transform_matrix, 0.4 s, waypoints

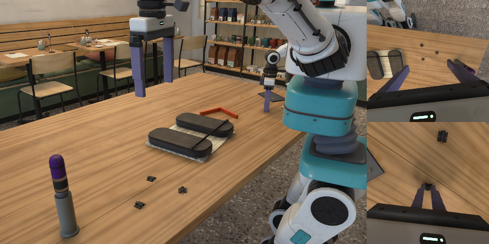R 283 -468 15, -1 0 -100, -18 98 0, 21. L 423 359 341, 0 0 -100, 0 100 0, 128. Base. Camera 25 1003 565, 41 -82 -40, -90 -44 0
right matrix: -0.983 -0.184 -0.005 0.283 -0.184 0.983 -0.003 -0.468 0.006 -0.002 -1.000 0.015; gripper: 0.021
left matrix: -1.000 0.001 -0.003 0.423 0.001 1.000 0.001 0.359 0.003 0.001 -1.000 0.341; gripper: 0.128
base: 0.000 0.000 0.000

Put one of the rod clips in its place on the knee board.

right matrix: -0.983 -0.185 0.005 0.283 -0.185 0.983 -0.001 -0.467 -0.005 -0.002 -1.000 0.015; gripper: 0.000
